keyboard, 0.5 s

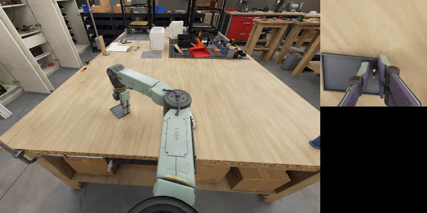R -213 538 584, 0 100 0, 75 0 -66, 14. Base. Camera 564, 0 66 75, 100 0 0

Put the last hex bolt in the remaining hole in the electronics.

> a10 f1 w6 q14
